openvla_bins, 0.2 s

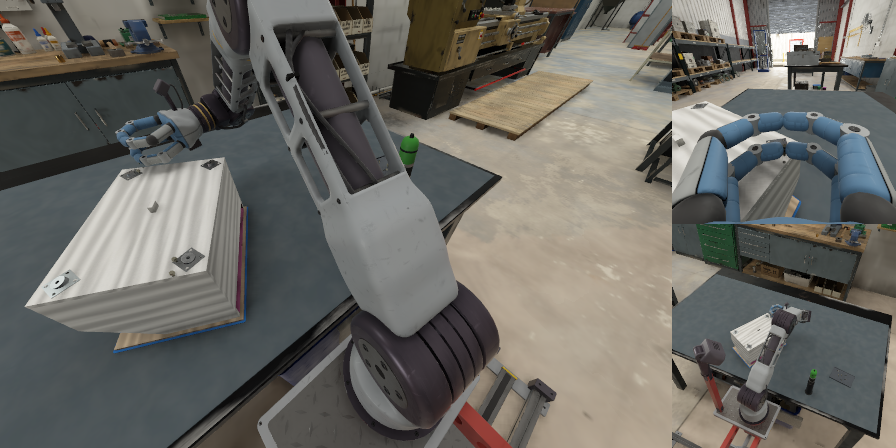R -419 -145 460, -65 61 -46, -76 -47 45, 0, tips 18 -7 130, 18 6 129, -18 9 130, -18 -9 130. Base. Camera 431, 0 -70 -72

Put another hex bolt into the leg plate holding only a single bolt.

128 130 130 128 128 128 0 128 128 128 128 128 128 128 128 128 128 128 128 128 128 128
